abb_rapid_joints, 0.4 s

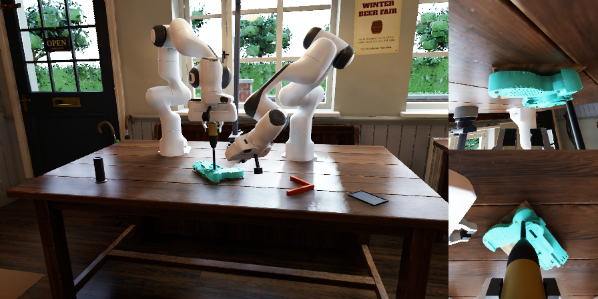R joints 43 8 -3 124 1 48 40, 486 -4 233, 0 0 -100, -1 -100 0, 36. L joints -38 40 56 130 11 45 51, 480 113 102, -44 -54 -72, 71 -70 9, 12. Camera 1712 312 474, -95 -21 -25, -21 98 -2
T_ROB_R: MoveAbsJ [42.7,8.1,-2.9,123.8,0.8,48.1,40.0], vmax, fine, tool0;
T_ROB_R: g_MoveTo 36.4;
T_ROB_L: MoveAbsJ [-38.1,39.8,56.2,129.9,11.1,45.4,51.1], vmax, fine, tool0;
T_ROB_L: g_MoveTo 11.9;

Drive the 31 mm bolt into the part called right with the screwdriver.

T_ROB_R: MoveAbsJ [42.8,8.2,-3.0,124.0,0.6,47.8,40.2], vmax, fine, tool0;
T_ROB_R: g_MoveTo 26.4;
